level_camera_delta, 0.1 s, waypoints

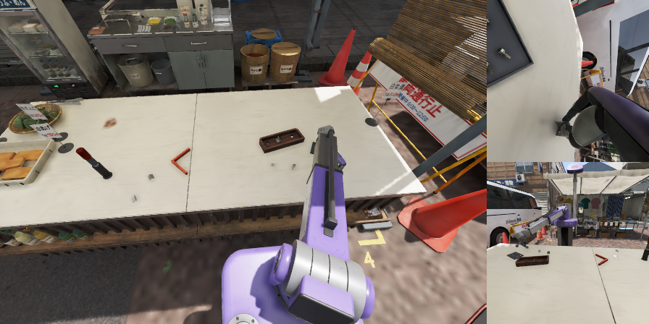R 483 868 552, -23 82 -53, 92 1 -39, 0, tips 15 42 120, 17 54 120, 7 32 71, -8 28 64, -17 31 56. Base. Head -5 54. Camera 1653, 0 81 59, 100 0 0

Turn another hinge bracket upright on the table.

R500495500509500496500t500508497i501492497m500500498r500501499l501500501
